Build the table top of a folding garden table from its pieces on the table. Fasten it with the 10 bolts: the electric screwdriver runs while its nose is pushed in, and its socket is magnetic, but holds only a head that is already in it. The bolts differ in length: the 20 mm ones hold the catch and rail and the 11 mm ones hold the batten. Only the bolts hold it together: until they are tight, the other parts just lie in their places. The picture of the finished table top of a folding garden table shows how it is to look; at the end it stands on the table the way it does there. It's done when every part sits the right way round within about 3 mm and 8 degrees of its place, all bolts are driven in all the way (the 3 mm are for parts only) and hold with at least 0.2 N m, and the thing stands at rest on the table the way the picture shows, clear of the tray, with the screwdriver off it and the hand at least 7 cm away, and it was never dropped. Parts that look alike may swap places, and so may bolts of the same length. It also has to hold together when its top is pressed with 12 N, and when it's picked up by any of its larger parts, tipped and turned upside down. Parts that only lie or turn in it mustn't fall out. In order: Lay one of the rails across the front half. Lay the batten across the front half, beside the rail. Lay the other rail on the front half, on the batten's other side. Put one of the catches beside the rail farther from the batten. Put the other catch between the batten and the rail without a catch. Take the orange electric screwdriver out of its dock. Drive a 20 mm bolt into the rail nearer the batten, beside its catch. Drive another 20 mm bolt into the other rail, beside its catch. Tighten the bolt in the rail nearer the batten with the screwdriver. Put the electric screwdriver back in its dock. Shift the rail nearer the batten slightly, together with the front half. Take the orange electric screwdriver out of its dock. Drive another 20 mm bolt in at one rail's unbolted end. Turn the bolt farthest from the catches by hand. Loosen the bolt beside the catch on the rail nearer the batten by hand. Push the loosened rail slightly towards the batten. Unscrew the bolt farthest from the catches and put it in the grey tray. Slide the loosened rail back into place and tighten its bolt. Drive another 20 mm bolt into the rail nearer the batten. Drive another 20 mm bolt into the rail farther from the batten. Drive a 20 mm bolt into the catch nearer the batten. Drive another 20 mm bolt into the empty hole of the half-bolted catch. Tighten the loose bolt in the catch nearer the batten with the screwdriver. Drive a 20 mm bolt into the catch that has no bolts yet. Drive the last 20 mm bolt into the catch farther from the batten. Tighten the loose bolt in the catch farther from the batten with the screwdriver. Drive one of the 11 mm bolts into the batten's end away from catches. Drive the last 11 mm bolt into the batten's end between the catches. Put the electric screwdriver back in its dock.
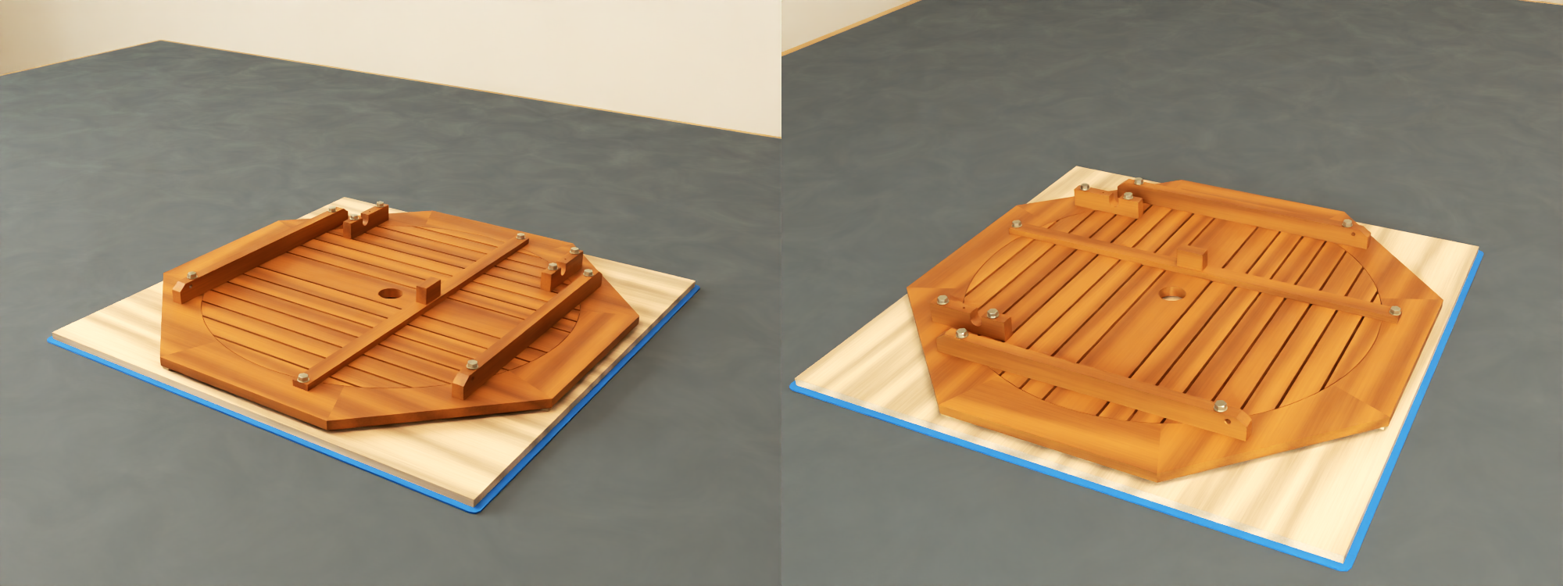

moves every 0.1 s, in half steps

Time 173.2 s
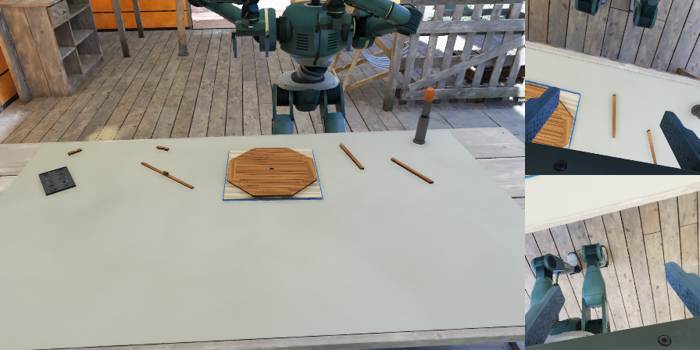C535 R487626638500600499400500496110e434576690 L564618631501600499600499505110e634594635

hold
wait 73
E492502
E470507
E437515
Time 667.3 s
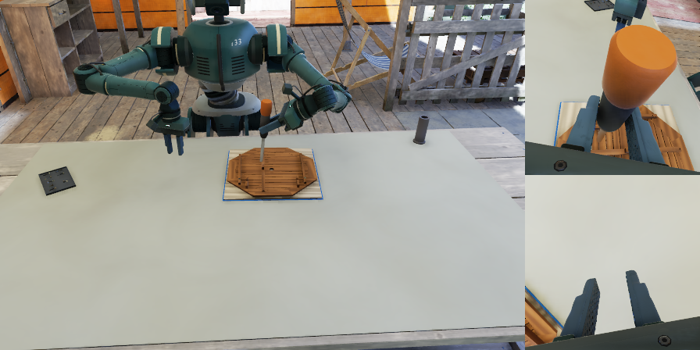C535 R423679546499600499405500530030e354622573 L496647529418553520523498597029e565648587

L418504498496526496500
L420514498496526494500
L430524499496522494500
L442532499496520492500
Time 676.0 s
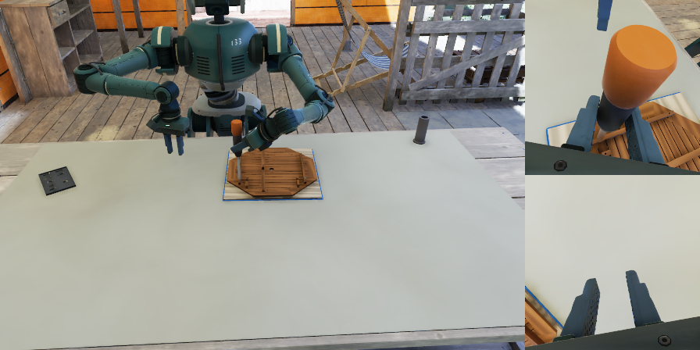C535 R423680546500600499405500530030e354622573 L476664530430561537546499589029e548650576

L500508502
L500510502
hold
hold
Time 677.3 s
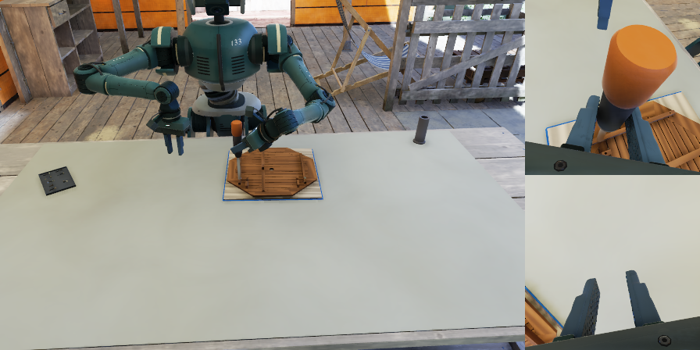C535 R423679546499600499405500530030e354622573 L476665530430561537546499589029e549649576

hold
hold
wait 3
L500506502
L500500502
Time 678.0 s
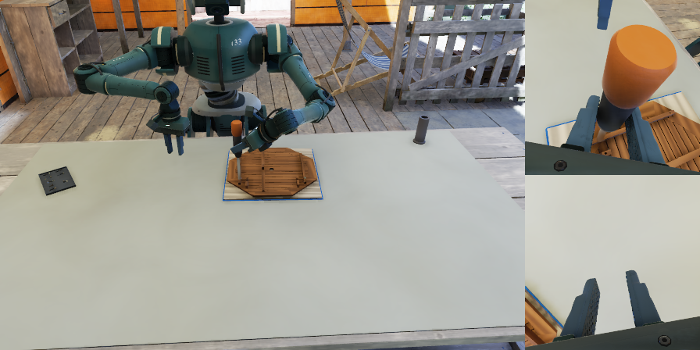C535 R423679546500600499405500530030e354622573 L476665530430561537546499589029e549649576

L500498500
L498496500
L498496500
hold
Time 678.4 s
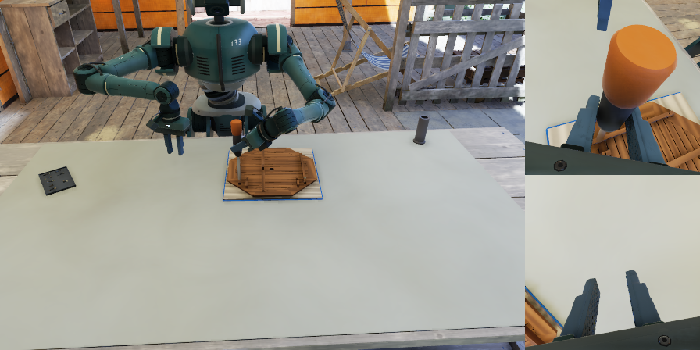C535 R423680546500600499405500530030e354622573 L476664530430561537546499589029e549649576

hold
hold
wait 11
L500496500500494502500
L500496500500486502500
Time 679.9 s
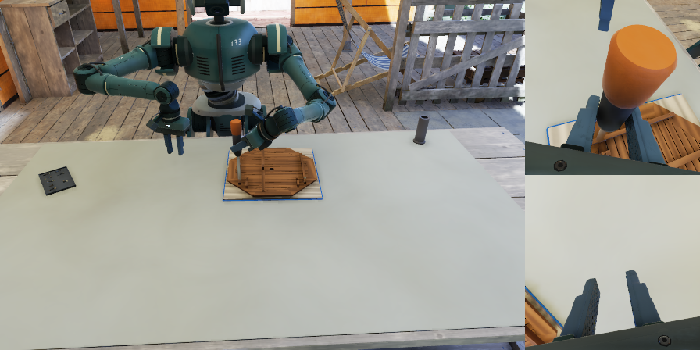C535 R423680546500600499405500530030e354622573 L476664530429561535543499590029e550649576

L500498500500482502500
L500502500502482500500
L500502498502482500500
L502502498500482500500
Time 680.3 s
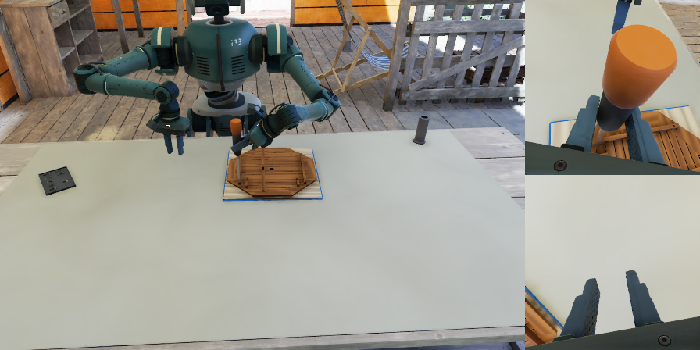C535 R423679546500600499405500530030e354622573 L476663530424560525531499595029e554651580

L502502500500488500500
hold
hold
L500502500
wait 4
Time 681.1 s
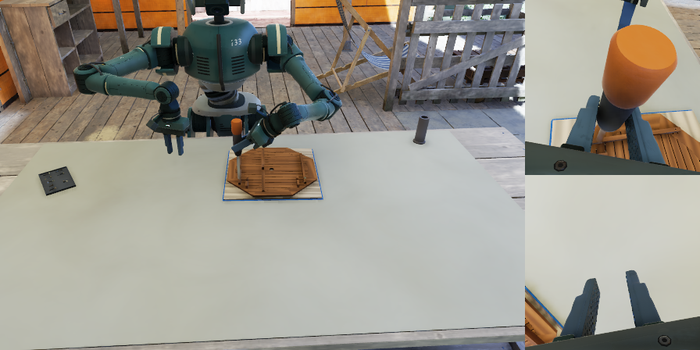C535 R423680546500600499405500530030e354622573 L476663530423560522527499596029e556651581

hold
hold
L500502500500496500500
L500502500500490500500
L500502498500484500500
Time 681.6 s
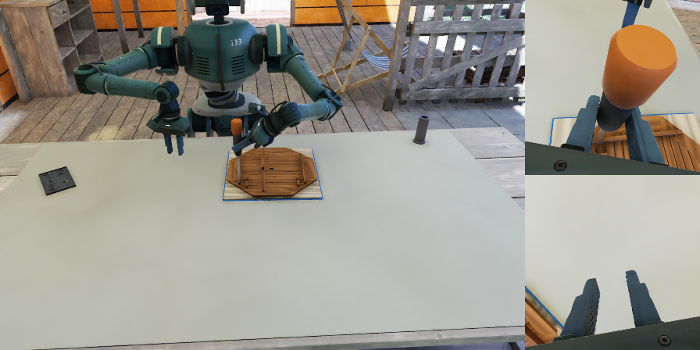C535 R423679546500600499405500530030e354622573 L476663530422560518522499597029e557652582

L498502498500482500500
L498502498500482498500
L500502498500482500500
L500502498500484500500
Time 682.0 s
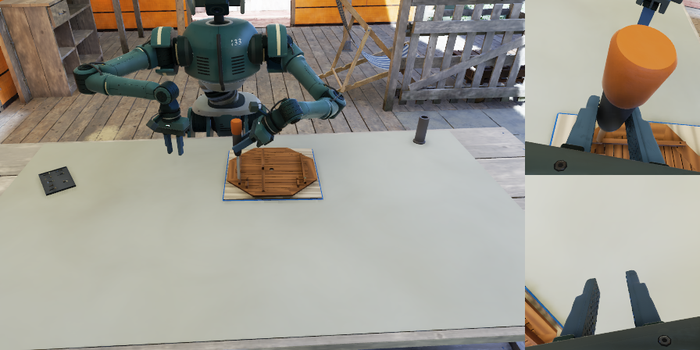C535 R423679546500600499405500530030e354622573 L476663529421560508509499600029e560653585

hold
L500502500
hold
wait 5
Le504494500
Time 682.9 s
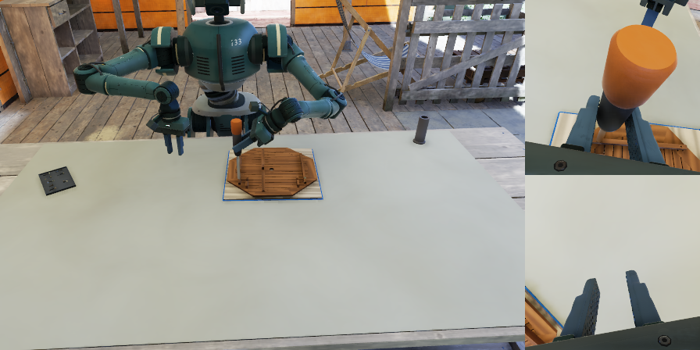C535 R423679546500600499405500530030e354622573 L476663529421561506507499600029e561653586

hold
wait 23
L500500500
L500498500
L500496500500502500500
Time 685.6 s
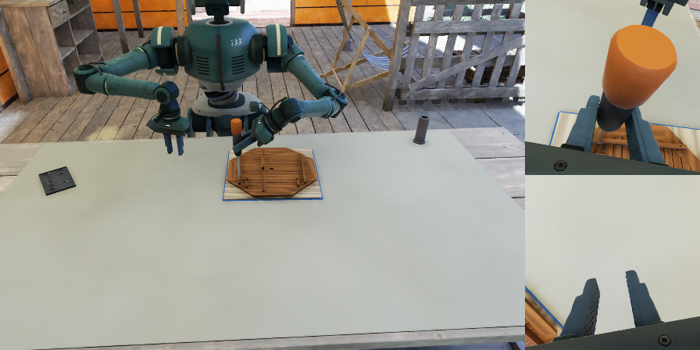C535 R423680546500600499405500530030e354622573 L476663529421561506507499600029e562652586

L500492500500508500500
L500490502500514500500
L500492502500520500500
L500498502500526500500
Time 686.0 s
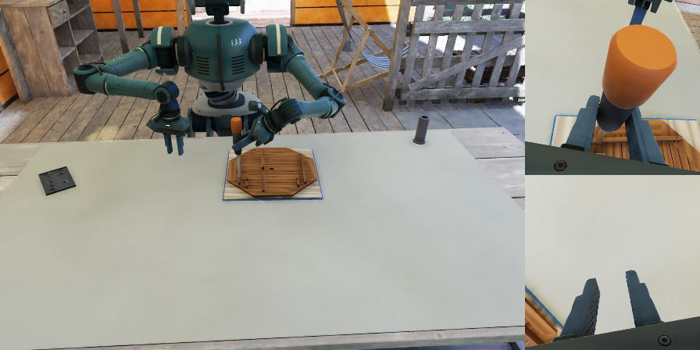C535 R423679546499600499405500530030e354622573 L476662530422561516519499598029e559651584

L500498502500528502500
L500498502500528500500
L500498502500528500500
L500498502500528500500
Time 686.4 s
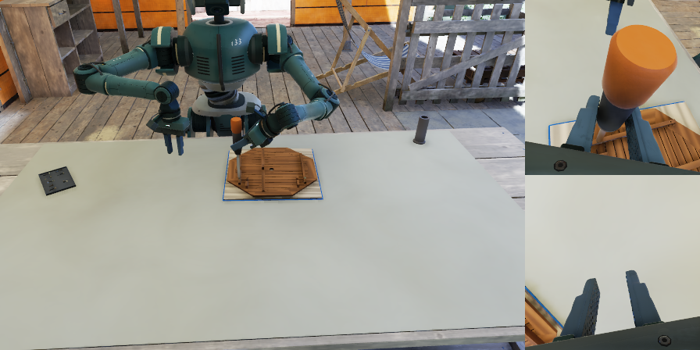C535 R423679546499600499405500530030e354622573 L476662530427561532540499592029e553649578

L502498502500522500500
L502498502500516500500
L500498500500510500500
hold
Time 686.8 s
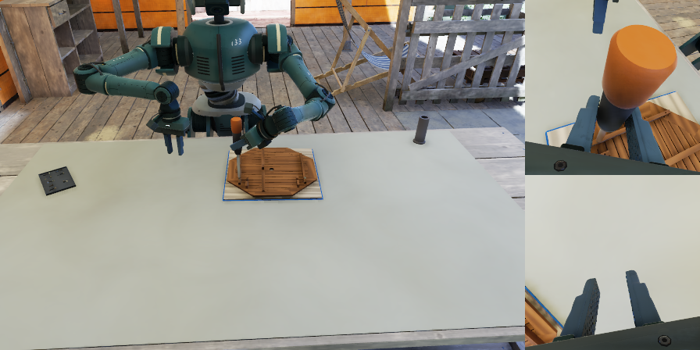C535 R423679546499600499405500530030e354622573 L476662530431561540550499587029e549647575

L500500500
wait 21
L500498500
hold
L500496500
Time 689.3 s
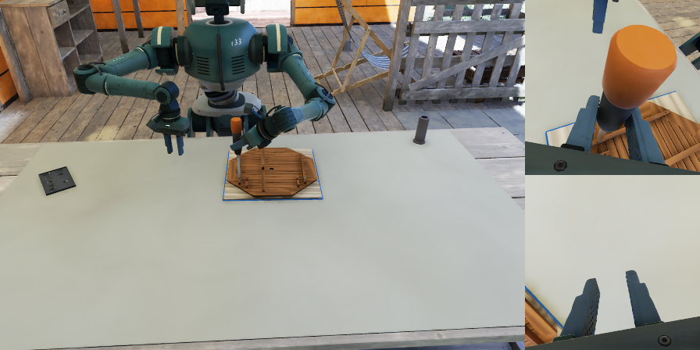C535 R423680546500600499405500530030e354622573 L476662530431561540550499587029e548647574

hold
hold
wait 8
L502504498
L502508498
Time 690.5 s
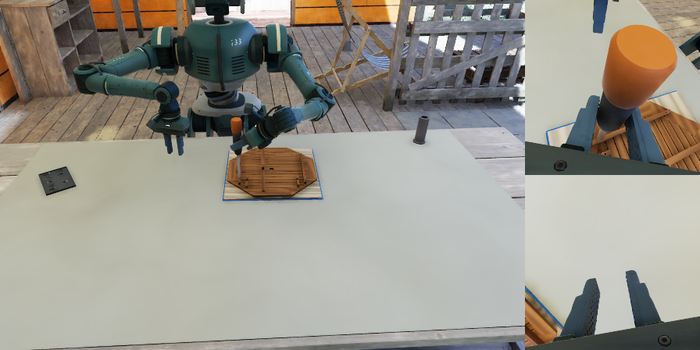C535 R423680546500600499405500530030e354622573 L476663530431561540550499587029e548647574

L500510500
L500510502
L500512500
L500514500
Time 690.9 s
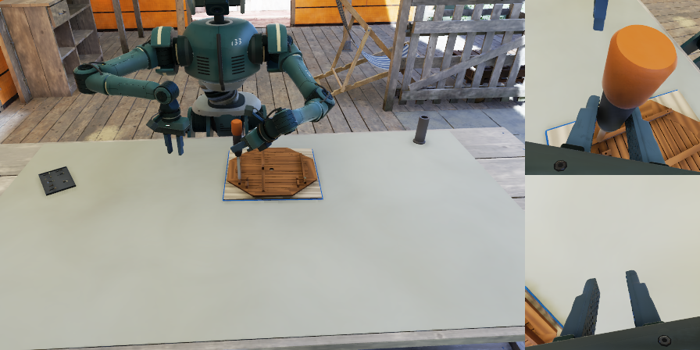C535 R423679546500600499405500530030e354622573 L476664530431561540549499587029e548647575

hold
hold
L500508502
L500510502
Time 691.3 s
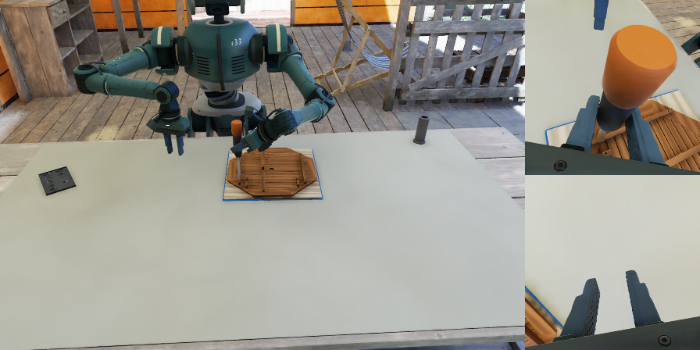C535 R423680546500600499405500530030e354622573 L476665530431561540549499587029e548648575

L500510500
hold
hold
L500510500
hold
hold
hold
hold
L500510500
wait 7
L500514500
L500516500
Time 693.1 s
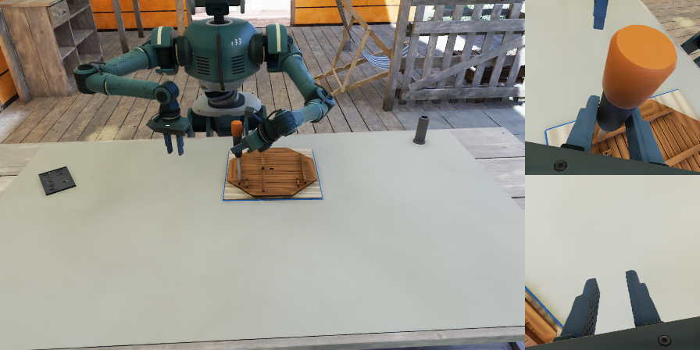C535 R423679546500600499405500530030e354622573 L476665530431560540550499587029e548648575

L500516500
L498518500
L498518500500494498500
L498520500500486498500
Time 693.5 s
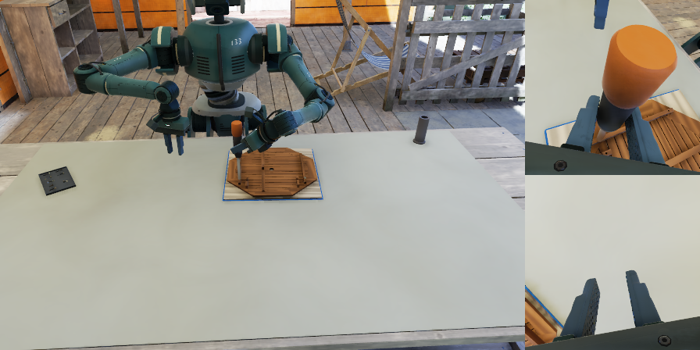C535 R423679546500600499405500530030e354622573 L476665530431560539548499588029e549648575

L500520500500482500500
L498518500500482500500
L498518500500482498500
L498520500500482498500
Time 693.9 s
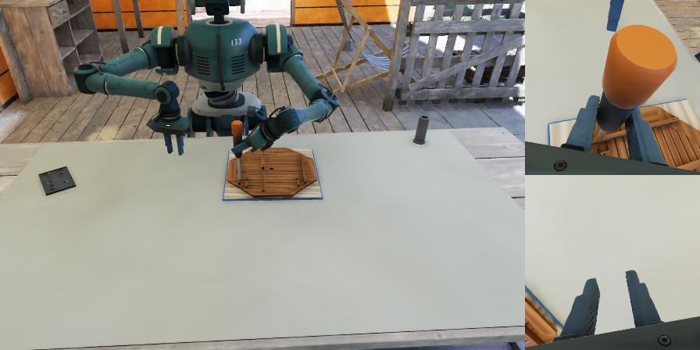C535 R423679546500600499405500530030e354622573 L476665530426560529536499593029e553650579

L498520500500480498500
L498520500500480498500
L498520500500486500500
hold
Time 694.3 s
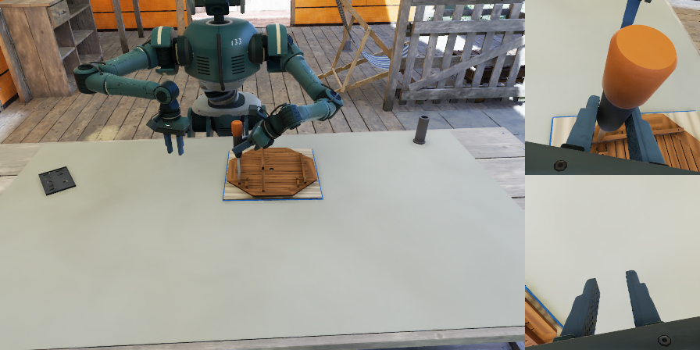C535 R423679546500600499405500530030e354622573 L476665530423560519524500597029e557652582

L498520500
L498518500502500498500
hold
hold
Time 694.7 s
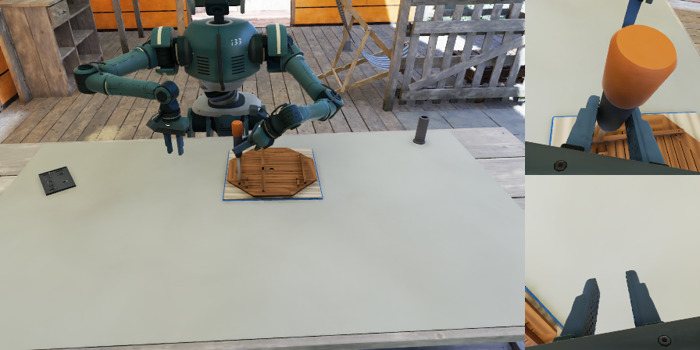C535 R423679546500600499405500530030e354622573 L476665530422560519524499597029e557652582

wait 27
L498518500500498498500
L498520500500488498500
L498520500500476498500
L498520498500472498500
